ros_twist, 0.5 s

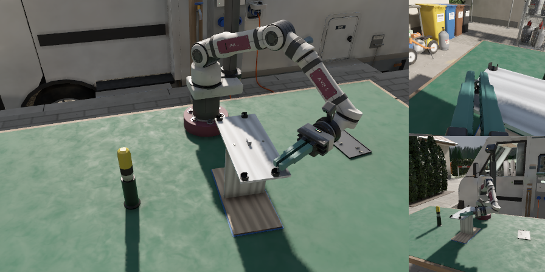R 525 32 222, 36 -92 -16, -93 -36 -2, 6. Camera 1079 -308 745, -78 22 -58, 27 96 0

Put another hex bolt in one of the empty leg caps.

twist: {linear: {x: 0.000, y: -0.001, z: -0.004}, angular: {x: 0.02, y: -0.02, z: 0.00}}
gripper: {position: 0.000}
